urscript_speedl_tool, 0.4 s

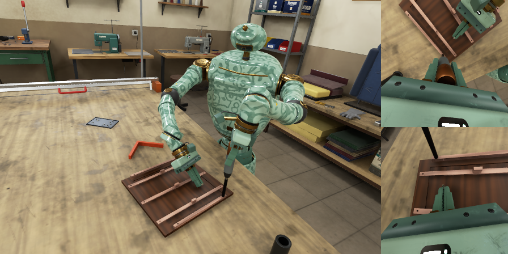R 78 576 673, 56 70 -44, -62 0 -79, 2. L 162 417 615, -21 98 4, 22 1 97, 30. Base. Camera 598, 4 45 89, 100 -8 0

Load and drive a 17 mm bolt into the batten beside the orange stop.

speedl(in_tool([0.000, 0.000, 0.000, 0.00, 0.00, 0.00]), a=5) # right
rq_move(255) # right
speedl(in_tool([-0.001, 0.000, 0.002, 0.00, 0.00, 0.00]), a=5) # left
rq_move(254) # left
set_base([0.000, 0.000, 0.000])
